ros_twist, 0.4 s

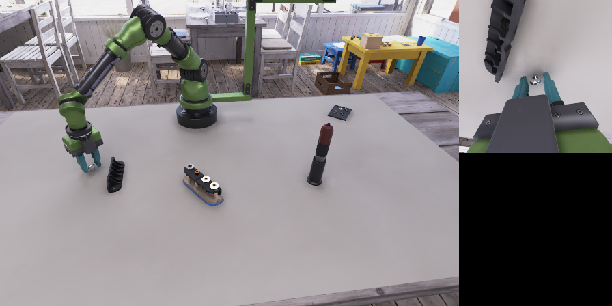R 303 -354 23, -6 -5 -100, 66 -75 0, 33. Camera 1067 -12 604, -80 11 -60, 13 99 1

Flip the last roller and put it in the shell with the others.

twist: {linear: {x: 0.011, y: 0.010, z: -0.006}, angular: {x: -0.54, y: 0.61, z: 0.00}}
gripper: {position: 0.033}
